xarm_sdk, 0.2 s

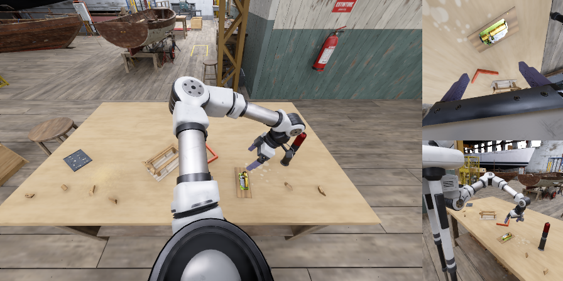R 635 -178 169, 4 45 -89, -96 26 9, 110. Base. Head 0 46. Camera 250 0 681, 69 0 -72, 0 -100 0
arm.set_servo_cartesian([635.1, -178.1, 168.6, 174.4, 26.4, -107.5])
arm.set_gripper_position(850)
base.move(0.0, 0.0, 0.0)
head.move(-0.1, 46.1)

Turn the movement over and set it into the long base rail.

arm.set_servo_cartesian([620.3, -179.6, 142.1, 176.8, 33.6, -101.1])
